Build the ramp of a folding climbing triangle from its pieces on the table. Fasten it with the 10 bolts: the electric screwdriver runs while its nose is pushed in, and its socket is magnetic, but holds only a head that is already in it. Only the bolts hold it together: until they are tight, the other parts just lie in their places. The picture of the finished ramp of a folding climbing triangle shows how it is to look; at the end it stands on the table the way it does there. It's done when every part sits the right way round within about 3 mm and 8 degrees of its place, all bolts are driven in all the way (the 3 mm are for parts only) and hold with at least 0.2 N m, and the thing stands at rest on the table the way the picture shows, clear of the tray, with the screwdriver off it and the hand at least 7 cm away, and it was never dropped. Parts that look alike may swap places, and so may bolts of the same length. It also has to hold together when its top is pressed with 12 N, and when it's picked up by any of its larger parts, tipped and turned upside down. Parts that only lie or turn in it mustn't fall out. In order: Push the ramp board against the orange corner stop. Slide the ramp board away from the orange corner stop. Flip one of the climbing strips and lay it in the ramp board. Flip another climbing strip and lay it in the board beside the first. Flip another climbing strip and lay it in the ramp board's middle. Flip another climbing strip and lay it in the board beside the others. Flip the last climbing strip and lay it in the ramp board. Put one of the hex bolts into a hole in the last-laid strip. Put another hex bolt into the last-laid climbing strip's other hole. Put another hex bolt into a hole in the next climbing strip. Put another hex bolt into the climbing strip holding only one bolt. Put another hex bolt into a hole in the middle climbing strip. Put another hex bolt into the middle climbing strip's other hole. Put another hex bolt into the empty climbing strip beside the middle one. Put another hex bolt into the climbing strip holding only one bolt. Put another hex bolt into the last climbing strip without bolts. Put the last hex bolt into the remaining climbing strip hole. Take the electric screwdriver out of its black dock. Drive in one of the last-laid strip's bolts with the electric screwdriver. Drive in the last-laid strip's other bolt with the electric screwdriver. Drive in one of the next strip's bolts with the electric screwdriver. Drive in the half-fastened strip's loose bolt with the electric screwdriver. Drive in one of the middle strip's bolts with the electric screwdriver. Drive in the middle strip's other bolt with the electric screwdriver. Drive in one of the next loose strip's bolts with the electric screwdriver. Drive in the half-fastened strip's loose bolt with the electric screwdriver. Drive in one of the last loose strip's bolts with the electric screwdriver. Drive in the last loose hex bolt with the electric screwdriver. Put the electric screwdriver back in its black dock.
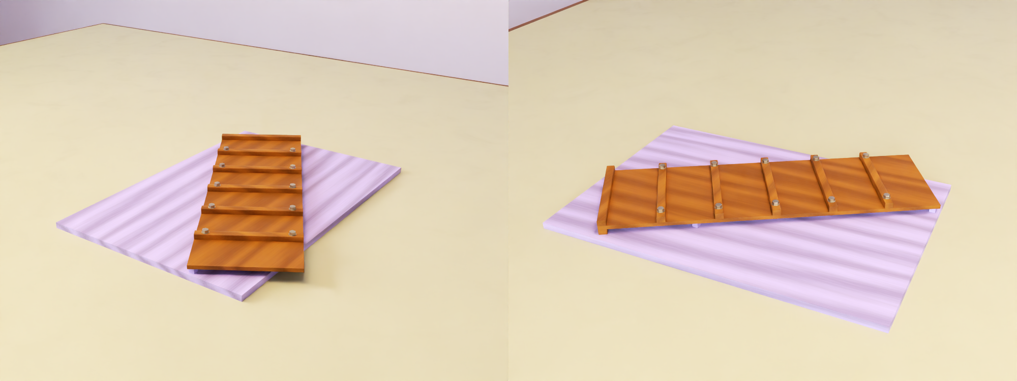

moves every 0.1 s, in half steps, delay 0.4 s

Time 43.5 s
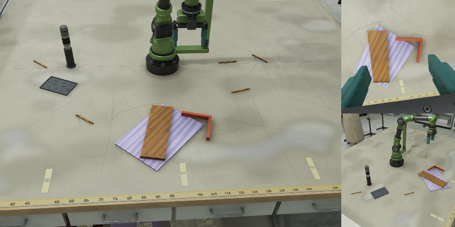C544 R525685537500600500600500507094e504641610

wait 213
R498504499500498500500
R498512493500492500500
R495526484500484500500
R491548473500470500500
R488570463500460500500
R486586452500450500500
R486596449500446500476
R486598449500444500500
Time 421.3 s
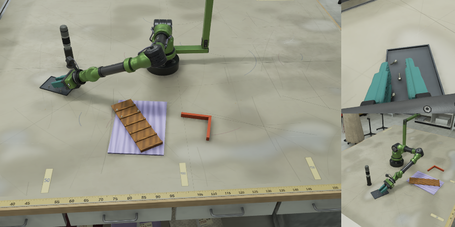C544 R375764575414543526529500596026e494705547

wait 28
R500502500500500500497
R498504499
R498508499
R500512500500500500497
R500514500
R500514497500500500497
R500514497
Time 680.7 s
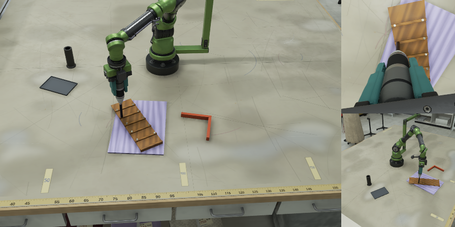C544 R458731520498600503587500549036e511658575

R514502478516500512500
R514502478515500514500
R514502478515500514500
R513502480513500513500
R512500484511500508500
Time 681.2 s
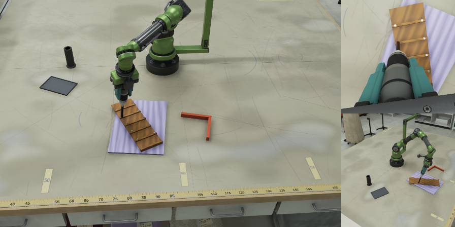C544 R463732515487597519587502549036e516667567

R507494490508500506500
R504488495502500501500
R500484500495500496500
R500480500487500490500
R500480500479500484500
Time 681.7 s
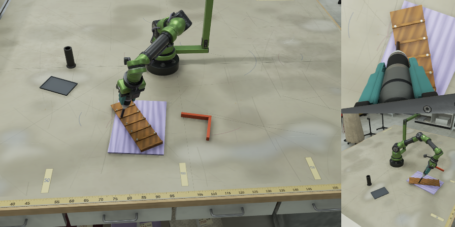C544 R466733510477592532587505550036e517676560

R501482498475500481500
R501486498471500478500
R503486500471500478500e495462534
R503486500476500482500
R501490498483500489500
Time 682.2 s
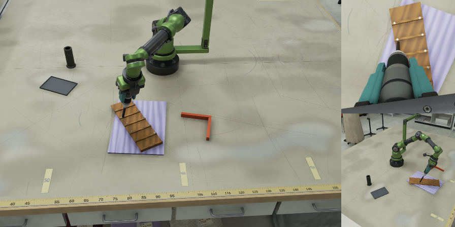C544 R467729509482595524587504549036e515671563

R498494499492500494500
R500496500497500498500
hold
hold
hold
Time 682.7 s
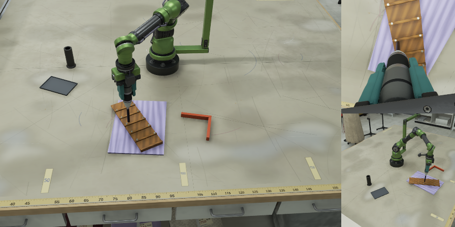C544 R467726509499600502587500549036e513662571

hold
hold
hold
hold
hold
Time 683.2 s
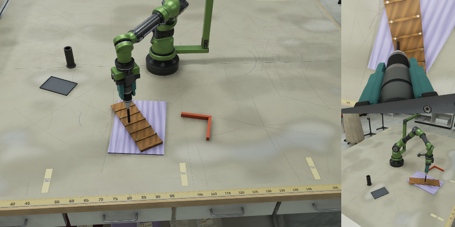C544 R467726509500600500587500549036e513662571

hold
hold
hold
hold
R499498502
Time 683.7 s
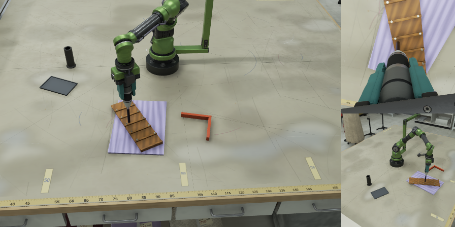C544 R467726509500600500587500549036e513662571

R496500502
R492502504
R488506509
R486510509
R491510506
R496508502
R500506500
R501506498
R501506498
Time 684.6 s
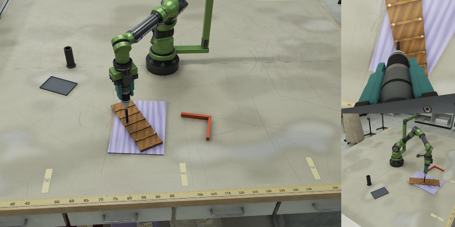C544 R465728510500600500587500549036e512661571

R498504499
R500506500
R500508500
hold
hold
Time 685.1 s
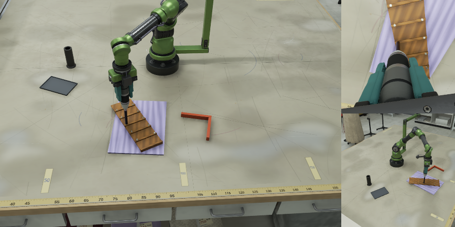C544 R464730510500600500587500549036e512662571

hold
hold
R500506500
hold
R499506502
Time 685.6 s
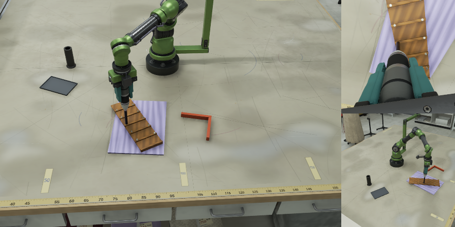C544 R464730510500600500587500549036e512662570

R499506502
hold
R500508500
hold
hold
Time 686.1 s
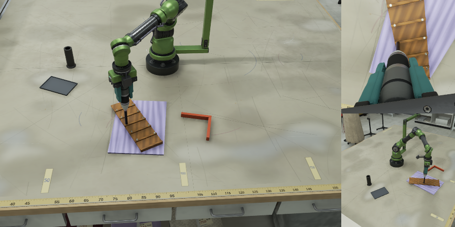C544 R464730510500600500587500549036e512662570

hold
hold
hold
hold
hold
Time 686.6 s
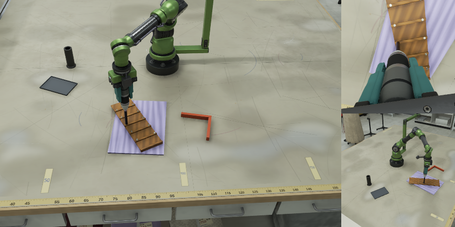C544 R464731510500600500587500549036e512662570

hold
hold
R499506502
R499508502
hold
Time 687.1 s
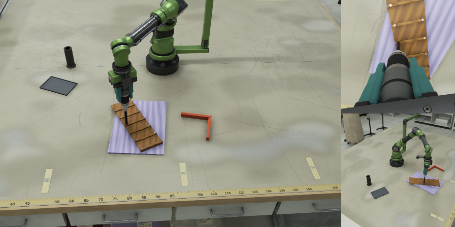C544 R464731510500600500587500549036e512662570

hold
hold
R500506500
hold
R500508500
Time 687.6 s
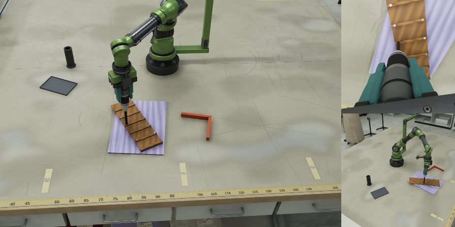C544 R464731510500600500587500549036e512662570

hold
hold
hold
hold
hold
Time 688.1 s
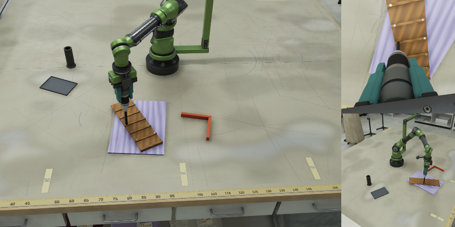C544 R464731510500600500587500549036e512662570

R500508500
hold
hold
hold
hold
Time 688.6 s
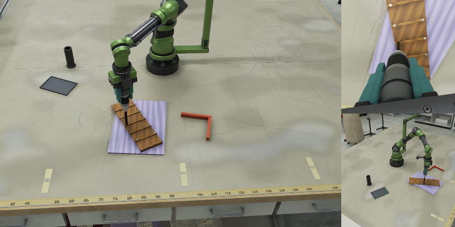C544 R464731510500600500587500549036e512662570

R499508502
hold
hold
R500506500500500500500
hold
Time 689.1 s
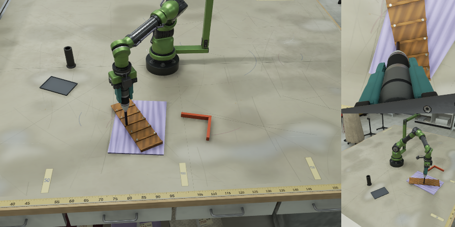C544 R464731510500600500587500549036e512662570

hold
hold
hold
hold
R502506501
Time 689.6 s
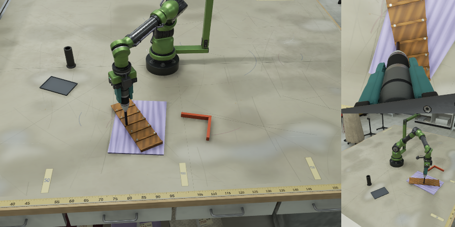C544 R464732510500600500587500549036e512662570

R503504502499500502500
R508502503498500506500
R509498504497500508500
R515498507496500512500
R523498510494500518500
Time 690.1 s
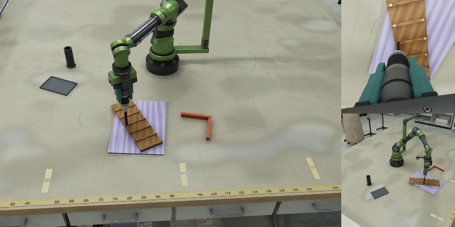C544 R464732510500600500587500549036e512662570

R527500511491500521500
R527502511491500521500
R526502509493500520500e554502528
R524502508493500520500
R524502508493500520500
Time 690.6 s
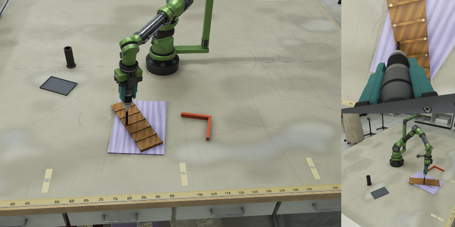C544 R468731512490599496586511549036e519660575

R524502508493500520500
R520500507495500516500
R516498505497500513500
R510492503498500506500
R506486502
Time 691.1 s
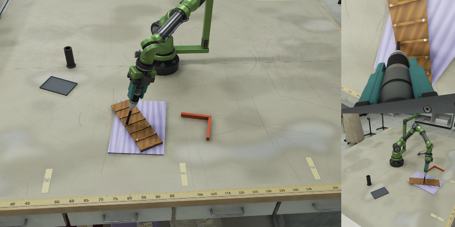C544 R474732514471595489582531547036e533660584

R503482502503500492500
R503480502506500482500
R505482504511500473500
R508484503513500467500
R509486502514500465500
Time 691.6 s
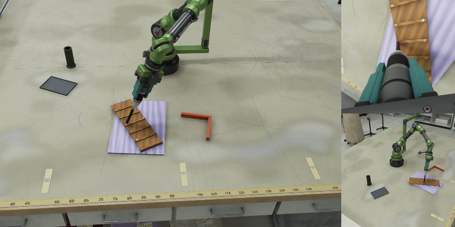C544 R478731515462591486579540546036e540661588

R508488503513500467500
R506490502509500474500
R504492501505500484500
R503494500502500491500
hold
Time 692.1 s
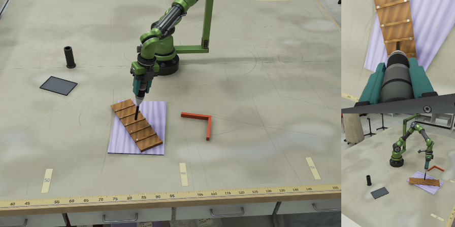C544 R480727516486599495586515549036e527656585

hold
hold
hold
hold
hold
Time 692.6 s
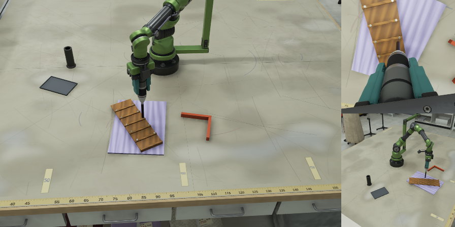C544 R481726516500600500587500549036e521655582

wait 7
R499498502
R501500506
R502504511
R502508514
R502510514
R501510508
R499508504
R500506500
R500506500e506508492
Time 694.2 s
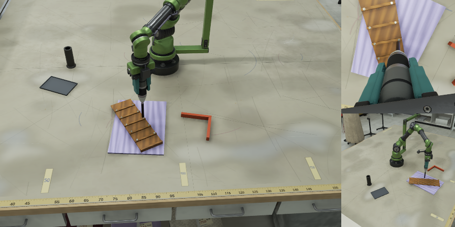C544 R481727519500600500587500549036e522655583

R500506500
R500506500
R500506500
R500506500
R500506500
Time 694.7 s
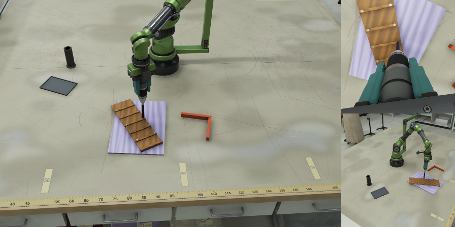C544 R481730520500600500587500549036e522655583

hold
hold
R500506500
R500506500500500500500
R500506500
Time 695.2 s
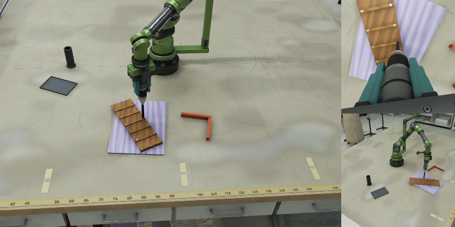C544 R481730520500600500587500549036e523655583

hold
R502508501
hold
R500506500
hold
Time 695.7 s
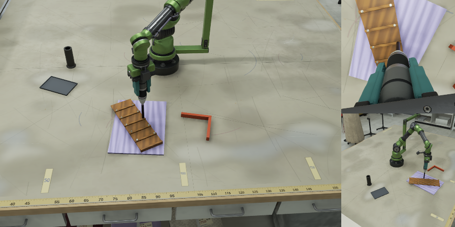C544 R481730519500600500587500549036e523656583

hold
hold
hold
hold
hold
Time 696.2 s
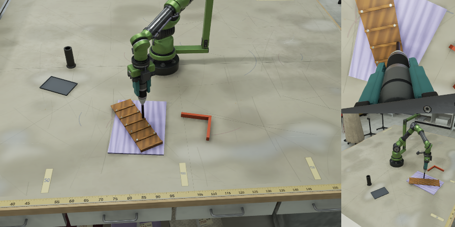C544 R481731520500600500587500549036e523656583

hold
R500506500
R500508500
hold
hold
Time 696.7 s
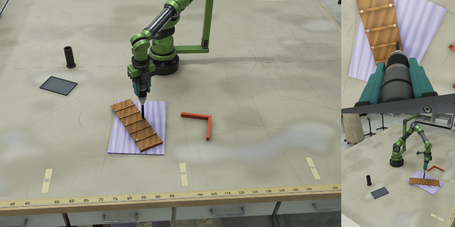C544 R481731520500600500587500549036e523656583

hold
R502508501
hold
hold
hold
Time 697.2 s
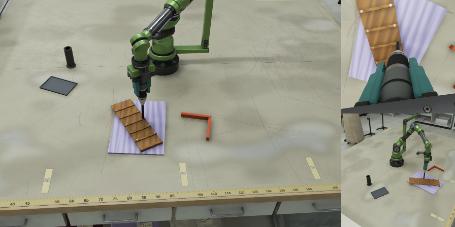C544 R481731520500600500587500549036e523656582

hold
hold
hold
R500508500
hold
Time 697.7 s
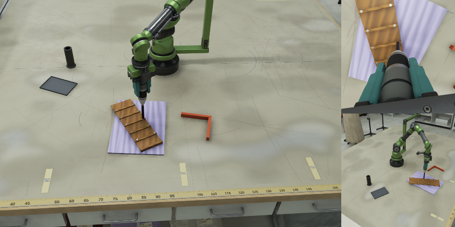C544 R481731520500600500587500549036e523656583

hold
hold
R500508500
hold
hold
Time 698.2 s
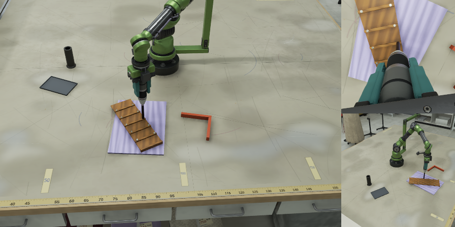C544 R481731520500600500587500549036e523656582

hold
hold
hold
hold
hold
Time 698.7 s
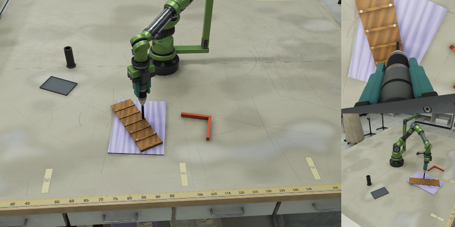C544 R481732520500600500587500549036e523656582

hold
hold
hold
hold
hold
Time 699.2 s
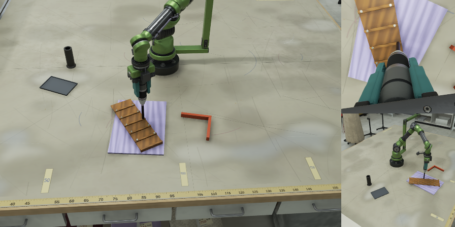C544 R481732520500600500587500549036e523656582

hold
hold
hold
hold
hold
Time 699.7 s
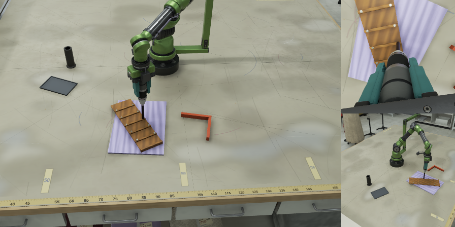C544 R481732520500600500587500549036e523656582

hold
hold
hold
hold
hold
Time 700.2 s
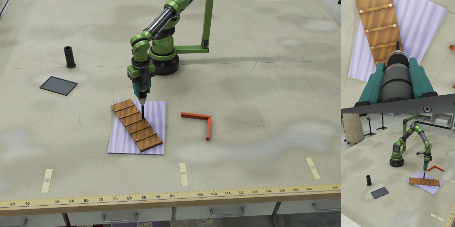C544 R481732520500600500587500549036e523656582

hold
hold
hold
hold
hold
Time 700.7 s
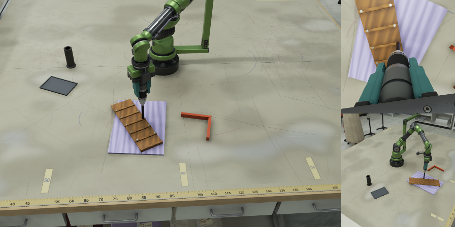C544 R481732520500600500587500549036e523656582

hold
hold
hold
hold
hold
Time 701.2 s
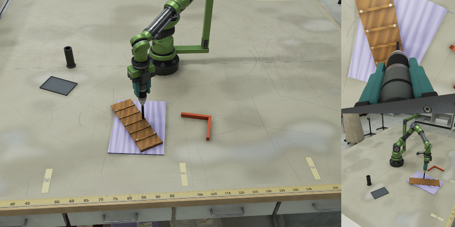C544 R481732520500600500587500549036e523656582

hold
hold
hold
hold
hold
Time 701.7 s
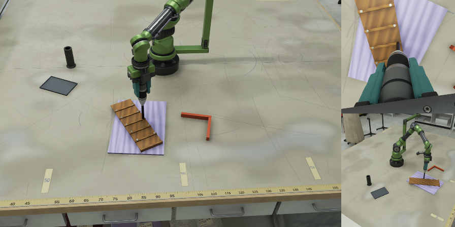C544 R481732520500600500587500549036e523656582

R501506498
R502504497502500501500
R503500492506500502500
R503498490508500503500
R507500485514500505500
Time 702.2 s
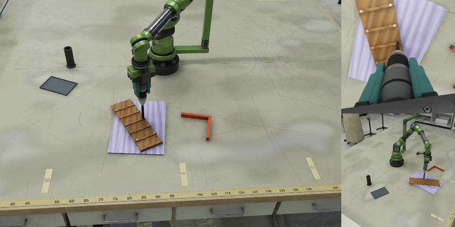C544 R481732520500600500587500549036e523656582

R510502477518500509500
R512502474520500510500
R512502474520500510500
R511502476518500509500
R509502474518500509500
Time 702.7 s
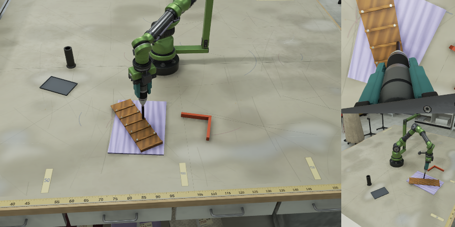C544 R482731517498600507587499549036e523659578

R509502474518500509500
R508502476518500509500
R507500480514500508500
R505498484511500506500
R503492490
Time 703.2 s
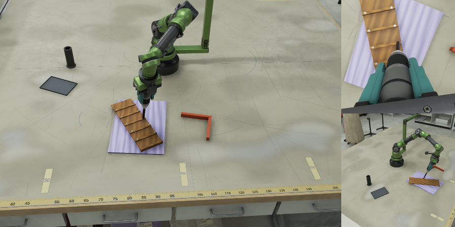C544 R485732511489596527587496549036e522670566

R500484497497500500500
R500482500490500497500
R501482498483500492500
R501482498474500488500
R501484498468500486500e517452543
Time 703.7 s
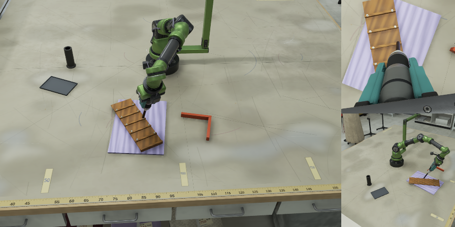C544 R486732506484591538587495548036e518679558

R501486498465500486500
R502486497468500486500
R501488498476500489500
R500490500485500493500
hold
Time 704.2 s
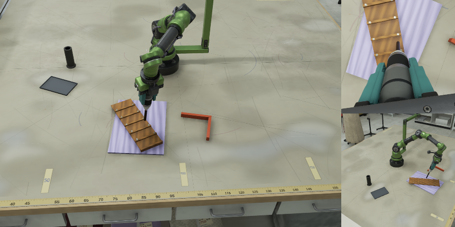C544 R486728506492598520587497549036e521669566

hold
R500498500500500500500
hold
hold
hold
